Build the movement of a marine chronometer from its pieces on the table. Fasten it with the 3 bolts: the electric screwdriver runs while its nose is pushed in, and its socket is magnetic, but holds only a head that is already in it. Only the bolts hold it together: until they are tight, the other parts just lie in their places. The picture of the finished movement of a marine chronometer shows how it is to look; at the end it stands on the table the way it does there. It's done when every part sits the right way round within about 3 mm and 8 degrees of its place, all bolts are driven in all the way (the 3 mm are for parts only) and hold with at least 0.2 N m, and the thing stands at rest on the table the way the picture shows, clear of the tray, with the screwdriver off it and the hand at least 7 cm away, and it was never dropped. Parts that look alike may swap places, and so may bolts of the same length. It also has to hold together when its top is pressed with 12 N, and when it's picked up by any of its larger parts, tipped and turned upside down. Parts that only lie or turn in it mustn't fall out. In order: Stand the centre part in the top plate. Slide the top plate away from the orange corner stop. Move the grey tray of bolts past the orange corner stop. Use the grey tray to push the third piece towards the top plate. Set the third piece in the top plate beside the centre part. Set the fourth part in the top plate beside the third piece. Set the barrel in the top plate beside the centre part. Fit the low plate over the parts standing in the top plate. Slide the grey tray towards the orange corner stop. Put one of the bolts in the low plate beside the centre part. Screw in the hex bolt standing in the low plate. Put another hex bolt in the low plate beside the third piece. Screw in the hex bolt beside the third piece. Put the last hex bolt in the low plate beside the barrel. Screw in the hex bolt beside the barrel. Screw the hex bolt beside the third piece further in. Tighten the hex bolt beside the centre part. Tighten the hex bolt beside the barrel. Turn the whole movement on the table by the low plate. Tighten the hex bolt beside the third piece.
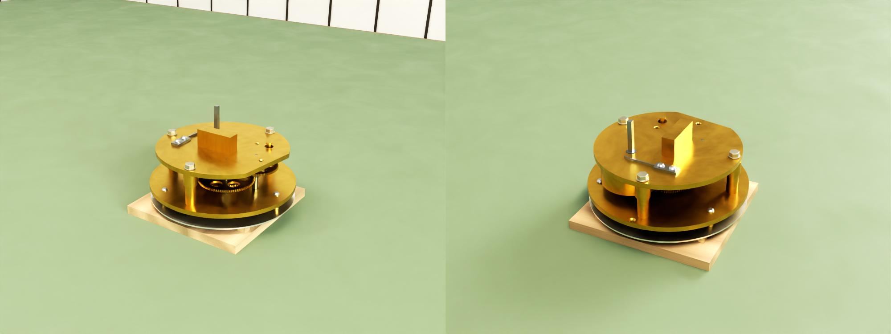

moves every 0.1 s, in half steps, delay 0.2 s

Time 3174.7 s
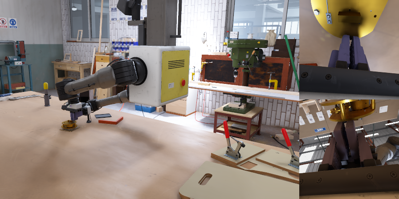C513 R377621661449510414586508450031e476586679 L378629663497600502414497551004e394565582

hold
hold
hold
hold
hold
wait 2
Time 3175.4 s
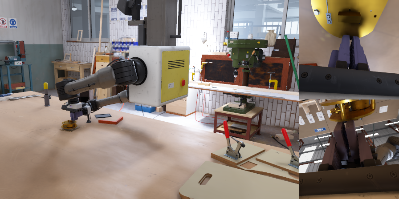C513 R377621661449510414586508450031e476586679 L378629663497600502414497551004e394565582

hold
hold
hold
hold
hold
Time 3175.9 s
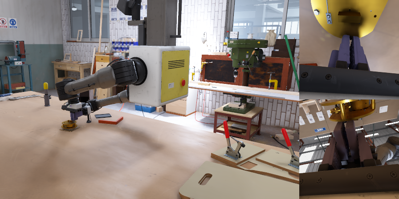C513 R377621661449510414586508450031e476586679 L378629663497600502414497551004e394565582

hold
hold
hold
hold
hold
hold
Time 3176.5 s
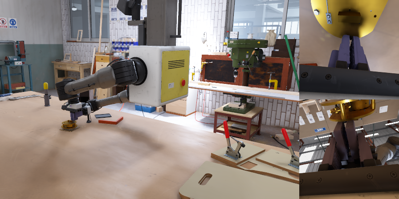C513 R377621661449510414586508450031e476586679 L378629663497600502414497551004e394565582

hold
hold
hold
hold
hold
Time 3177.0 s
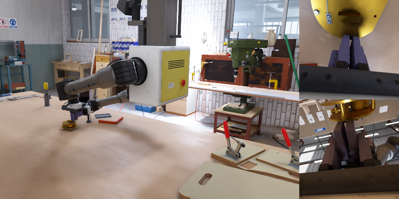C513 R377621661449510414586508450031e476586679 L378629663497600502414497551004e394565582

hold
hold
hold
hold
hold
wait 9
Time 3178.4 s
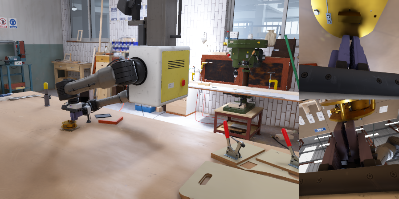C513 R377621661449511414586508450031e476586679 L378629663497600502414497551004e394565582

hold
hold
hold
hold
hold
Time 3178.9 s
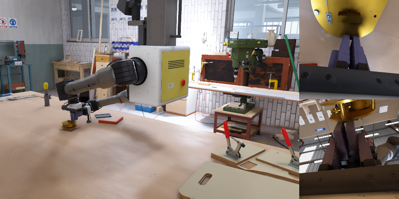C513 R377621661449511414586508450031e476586679 L378629663497600502414497551004e394565582

hold
hold
hold
hold
R503502500500506500500 L503540494501508499500
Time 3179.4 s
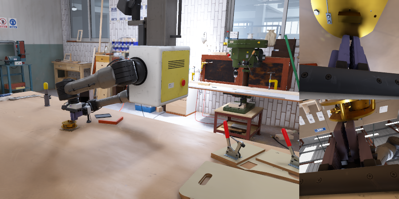C513 R377621661449511414586508450031e476586679 L378629663497600502414497551004e394565582

R504502499500524500500 L506540495501524499500
R506502497500538500500e580544548 L507540493501540499500
R506502497501546499500 L509540492501548499500
R504502496500550497500 L509540492503552497500
R504502496499554499500 L507540490502554496500
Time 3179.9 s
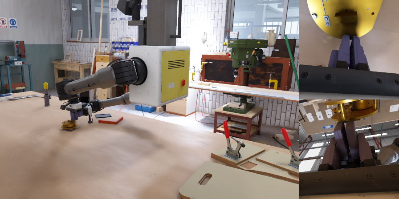C513 R378621661437510423578509438031e485591685 L379629663497600502422496563004e394564582

R503500494499552499500 L507540490500552497500
R503500497500534500500 L506540492500536497500
hold
R501500499
hold
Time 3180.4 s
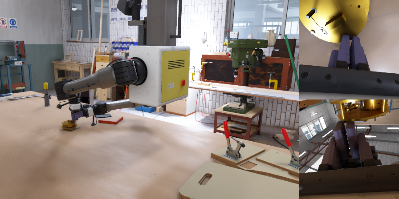C513 R379621661411511455546508411031e500598690 L381629661498600503455497589005e393564580

R501500499500500500500
hold
hold
hold
hold
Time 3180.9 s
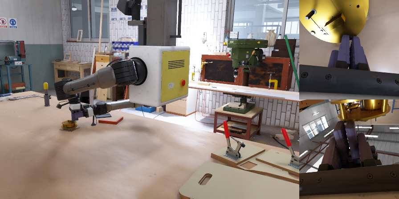C513 R379621661411511456545508411031e500598690 L381629661498600503456497590005e393564580

hold
hold
hold
hold
hold
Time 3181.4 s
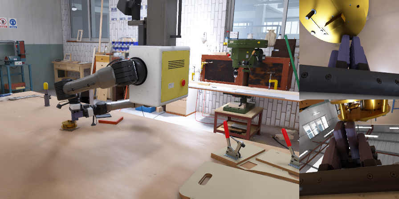C513 R379621661411511456545508411031e500598690 L381629661498600503456497590005e393564580

hold
hold
hold
hold
hold
